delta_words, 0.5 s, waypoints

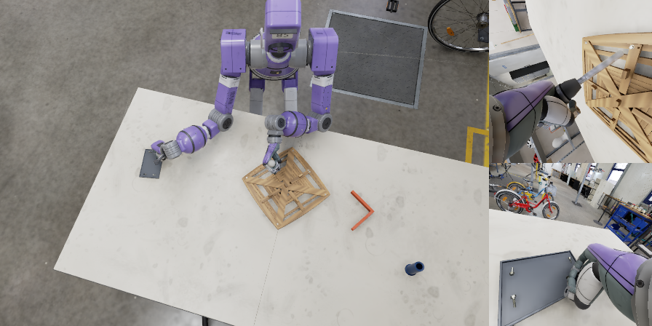R -476 1692 774, -16 98 -13, -62 0 79, 0, tips 18 41 106, 19 54 107, 7 45 62, -10 44 56. L 102 1544 621, 56 42 -71, 83 -26 50, 0, tips 35 -64 102, 20 -38 67, 5 -38 66, -10 -35 60. Base. Camera 1689, -3 92 40, 100 3 0

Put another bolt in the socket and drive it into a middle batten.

R right 8 up 22 near 16 tipnear 1 ccw 6 tipleft 2t501503499i501497498m500500500r500499500 L left 1 up 13 near 2 tipnear 2 tipleft 3t499500500i501492490m500492494r500493493 B500500500
